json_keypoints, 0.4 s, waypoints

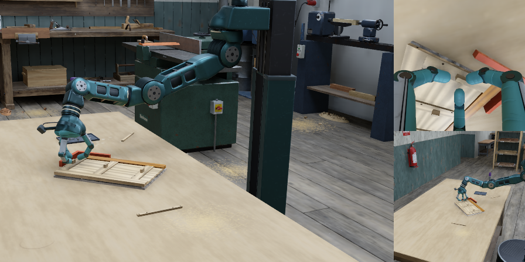R 637 268 30, -5 -6 -100, -42 -90 8, 29, tips 0 -25 138, 18 11 136, -18 11 136. Base. Camera 494 1997 593, -15 -95 -26, -99 15 3
{"arm": {"points": [643.2, 274.9, 149.3, 646.8, 289.9, 27.8, 626.4, 245.9, 31.5], "thumb": [0.0, -25.4, 137.6], "index": [18.4, 10.7, 136.2], "middle": [-18.4, 10.6, 136.4]}, "base": [0.0, 0.0, 0.000]}

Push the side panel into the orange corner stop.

{"arm": {"points": [643.1, 275.1, 190.0, 646.3, 289.1, 68.6, 626.8, 247.0, 72.2], "thumb": [0.0, -21.4, 136.6], "index": [18.8, 10.3, 136.1], "middle": [-18.6, 10.6, 136.3]}, "base": [-0.1, 0.0, 0.000]}
